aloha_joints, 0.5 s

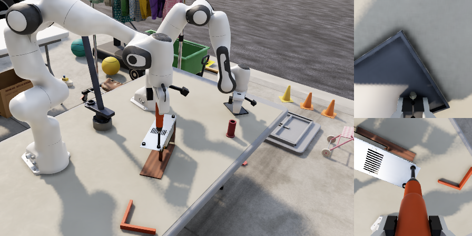R joints 7 -14 20 129 6 63 -23, 481 -125 357, 1 1 -100, 74 -67 0, 35. L joints -32 29 0 136 0 15 -7, 476 620 15, 0 0 -100, 42 -91 0, 2. Camera 1164 -1007 1012, -48 70 -53, 80 59 6
[-0.553, 0.500, -0.003, 2.381, -0.001, 0.260, -0.130, 0.02, 0.129, -0.236, 0.356, 2.253, 0.099, 1.100, -0.401, 0.43]

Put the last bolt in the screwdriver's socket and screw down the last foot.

[-0.549, 0.452, -0.004, 2.397, 0.000, 0.292, -0.128, 0.00, 0.129, -0.237, 0.356, 2.251, 0.099, 1.102, -0.401, 0.00]
